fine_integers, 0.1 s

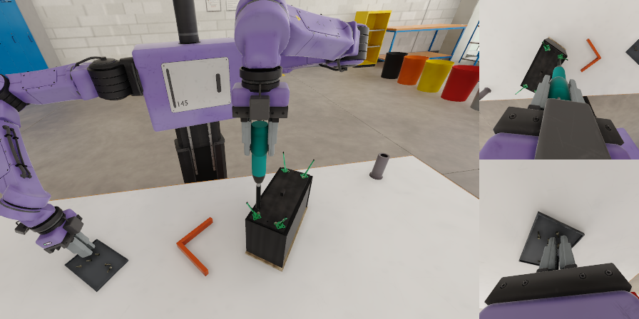R 324 -414 788, 4 25 -97, -99 15 0, 10. L 480 51 1108, 1 0 -100, -42 -91 0, 36. Base. Camera 824 -102 1334, -79 25 -56, 33 94 -4
32374,-41400,78781,-19182,22270,2427,953,48031,5086,110770,30643,-6795,105,3642,0,0,0

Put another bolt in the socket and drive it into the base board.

32354,-41300,77778,-19192,22274,2399,977,48005,5089,110885,30646,-6796,98,41,3,1,-3
